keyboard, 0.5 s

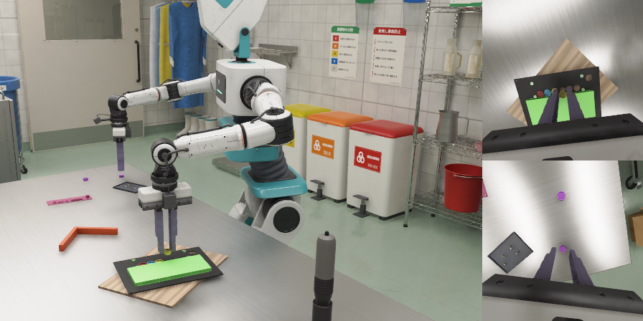R -479 594 2026, 0 100 -1, -20 0 98, 34. L -188 588 1257, 0 100 0, 91 0 42, 20. Base. Camera 1400, 0 27 96, 100 -1 0

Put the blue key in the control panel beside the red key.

L> a2 f10 s1 x6
